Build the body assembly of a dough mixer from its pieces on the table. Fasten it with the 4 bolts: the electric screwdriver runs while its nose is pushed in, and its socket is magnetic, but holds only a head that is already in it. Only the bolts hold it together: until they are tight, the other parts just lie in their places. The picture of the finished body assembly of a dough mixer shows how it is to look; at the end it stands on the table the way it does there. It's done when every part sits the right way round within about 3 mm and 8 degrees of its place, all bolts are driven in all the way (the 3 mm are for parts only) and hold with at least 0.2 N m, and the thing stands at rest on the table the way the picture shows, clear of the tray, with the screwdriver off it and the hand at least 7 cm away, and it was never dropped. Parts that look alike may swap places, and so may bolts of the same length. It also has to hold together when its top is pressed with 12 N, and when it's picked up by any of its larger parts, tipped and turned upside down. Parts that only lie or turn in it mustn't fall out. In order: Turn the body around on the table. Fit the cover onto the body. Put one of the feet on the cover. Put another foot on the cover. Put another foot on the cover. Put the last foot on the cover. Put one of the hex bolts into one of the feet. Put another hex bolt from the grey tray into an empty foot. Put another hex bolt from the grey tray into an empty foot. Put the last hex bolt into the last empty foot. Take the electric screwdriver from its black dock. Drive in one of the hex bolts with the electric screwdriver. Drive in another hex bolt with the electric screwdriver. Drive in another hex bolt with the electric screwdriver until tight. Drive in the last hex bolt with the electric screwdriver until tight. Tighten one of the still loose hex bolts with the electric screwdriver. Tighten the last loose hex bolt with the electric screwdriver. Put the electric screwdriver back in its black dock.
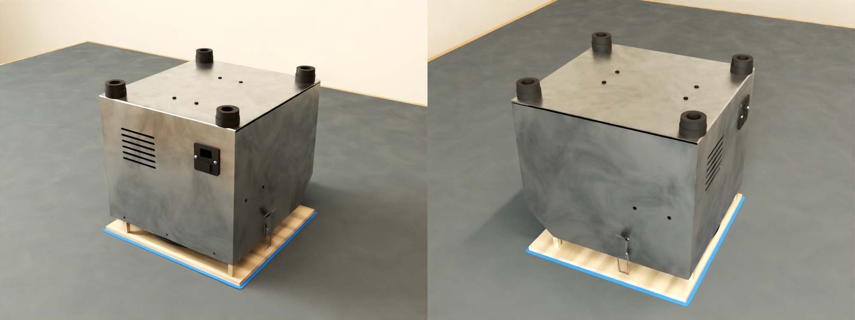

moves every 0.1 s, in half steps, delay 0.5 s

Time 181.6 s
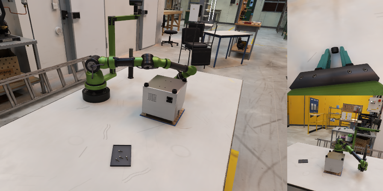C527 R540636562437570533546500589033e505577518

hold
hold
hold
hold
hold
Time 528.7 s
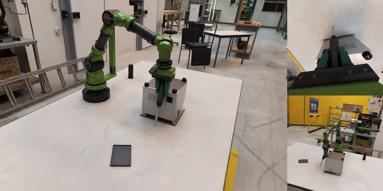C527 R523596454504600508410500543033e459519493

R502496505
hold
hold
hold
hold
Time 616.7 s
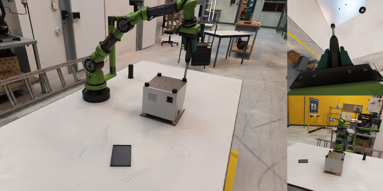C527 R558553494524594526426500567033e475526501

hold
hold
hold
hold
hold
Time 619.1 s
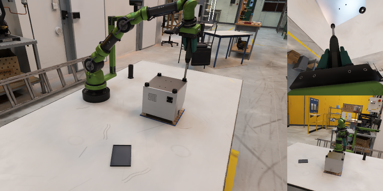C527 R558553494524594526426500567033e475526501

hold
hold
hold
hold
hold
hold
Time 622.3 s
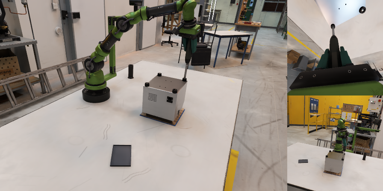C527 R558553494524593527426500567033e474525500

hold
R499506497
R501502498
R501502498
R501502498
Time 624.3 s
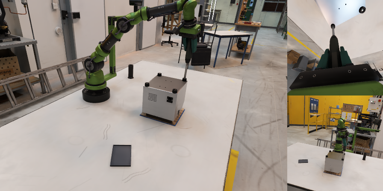C527 R558553494524593527426500567033e474526500

hold
hold
hold
hold
hold
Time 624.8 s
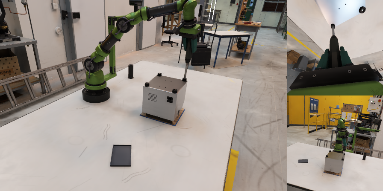C527 R558553494524593527426500567033e474526500

hold
hold
hold
hold
hold
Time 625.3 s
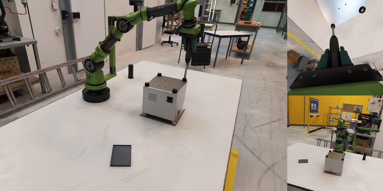C527 R558553494524593527426500567033e474526500

hold
hold
hold
hold
hold
hold
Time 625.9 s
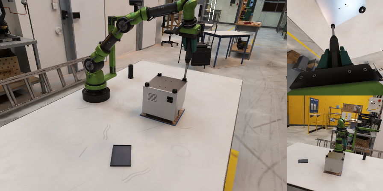C527 R558553494524593527426500567033e474526500

hold
hold
hold
hold
hold
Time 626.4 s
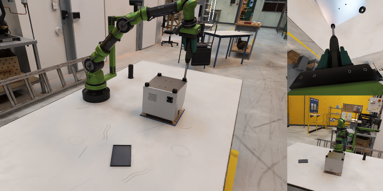C527 R558553494524593527426500567033e474526500

hold
hold
hold
hold
hold
hold
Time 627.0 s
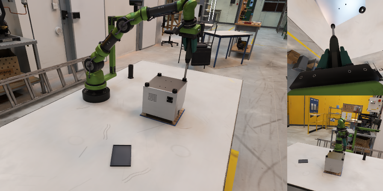C527 R558553494524593527426500567033e474526500

hold
hold
hold
hold
hold
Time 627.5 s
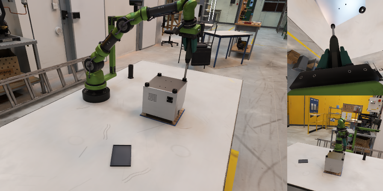C527 R558553494524593527426500567033e474526500

hold
hold
hold
hold
hold
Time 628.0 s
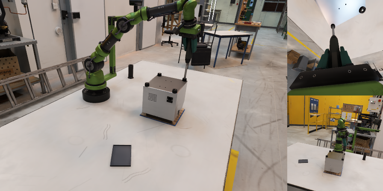C527 R558553494524593527426500567033e474526500

hold
hold
hold
hold
hold
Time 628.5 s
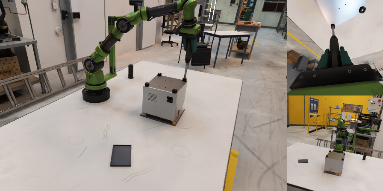C527 R558553494524593527426500567033e474526500

hold
hold
hold
hold
hold
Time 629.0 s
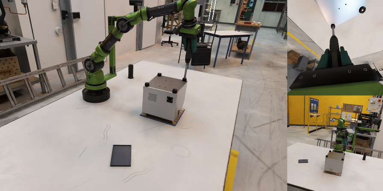C527 R558553494524593527426500567033e474526500

hold
hold
hold
hold
hold
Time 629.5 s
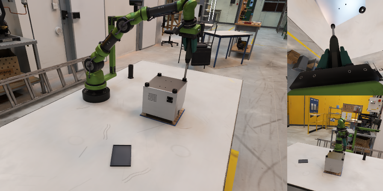C527 R558553494524593527426500567033e474526500

hold
hold
hold
hold
hold
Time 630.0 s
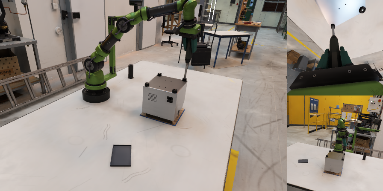C527 R558553494524593527426500567033e474526500

hold
hold
hold
hold
hold
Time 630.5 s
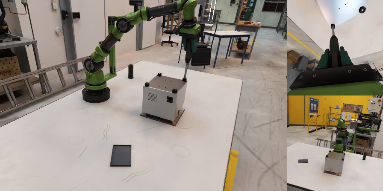C527 R558553494524593527426500567033e474526500

hold
hold
hold
hold
hold
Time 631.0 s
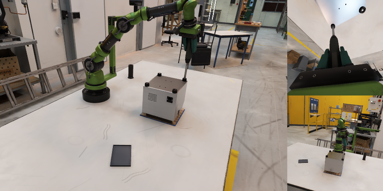C527 R558553494524593527426500567033e474526500

hold
hold
hold
hold
hold
hold
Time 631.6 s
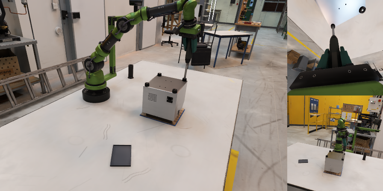C527 R558553494524593527426500567033e474526500

hold
hold
hold
hold
hold
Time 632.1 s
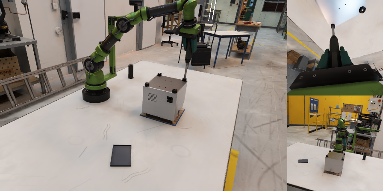C527 R558553494524593527426500567033e474526500

hold
hold
hold
hold
hold
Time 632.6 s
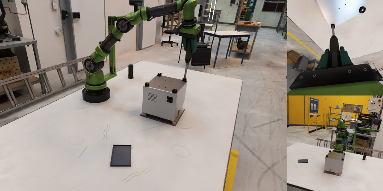C527 R558553494524593527426500567033e474526500

hold
hold
hold
hold
hold
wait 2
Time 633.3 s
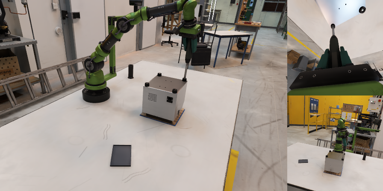C527 R558553494524593527426500567033e474526500

hold
hold
hold
hold
hold
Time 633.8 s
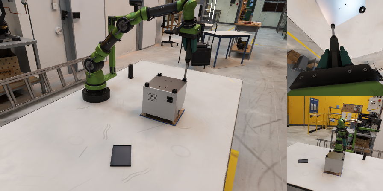C527 R558553494524593527426500567033e474526500

hold
hold
hold
hold
hold
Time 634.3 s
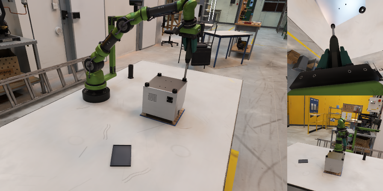C527 R558553494524593527426500567033e474526500

hold
hold
hold
hold
hold
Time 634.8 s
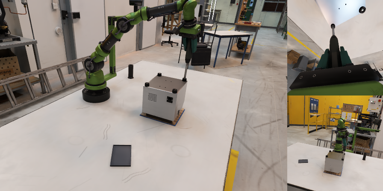C527 R558553494524593527426500567033e474526500

hold
hold
hold
hold
R499506497
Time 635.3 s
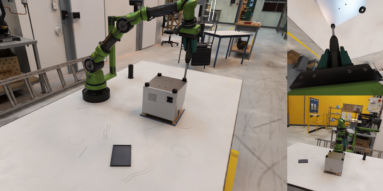C527 R558553494524593527426500567033e474526500

hold
R499506497
hold
R499508497
hold
